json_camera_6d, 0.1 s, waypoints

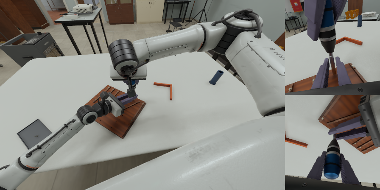R -54 -68 494, -3 11 99, -100 3 -3, 37. L -52 2 561, 66 -30 69, 71 54 -44, 20. Base. Head -20 50. Camera 496, 0 -64 -77
{"right": {"position": [-0.054, -0.068, 0.494], "rotation": [0.037, 0.993, -0.108, -0.999, 0.034, -0.029], "gripper": 0.037}, "left": {"position": [-0.052, 0.002, 0.561], "rotation": [0.243, -0.785, -0.570, 0.713, 0.543, -0.443], "gripper": 0.020}, "base": [0.000, 0.000, 0.000], "head": [-0.348, 0.874]}

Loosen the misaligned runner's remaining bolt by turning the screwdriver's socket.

{"right": {"position": [-0.054, -0.068, 0.494], "rotation": [0.037, 0.993, -0.109, -0.999, 0.034, -0.029], "gripper": 0.027}, "left": {"position": [-0.052, 0.003, 0.561], "rotation": [0.286, -0.756, -0.589, 0.599, 0.621, -0.506], "gripper": 0.020}, "base": [0.000, 0.000, 0.000], "head": [-0.345, 0.876]}
